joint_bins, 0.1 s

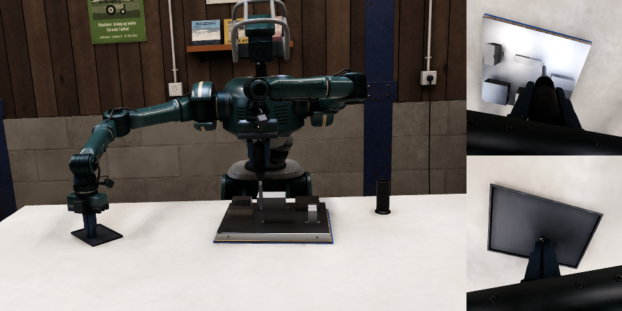R joints 82 62 -97 64 -87 75 -162, 503 -506 775, 0 0 -100, 29 96 0, 2. L joints 103 11 -92 82 -77 93 -112, 466 -6 965, 0 0 -100, -6 -100 0, 33. Torso joints 309. Base. Camera 1792 35 1279, -97 -8 -21, -8 100 -5

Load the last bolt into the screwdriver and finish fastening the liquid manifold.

128 128 128 128 128 128 128 1 128 128 128 128 128 128 128 35 128 128 128 128
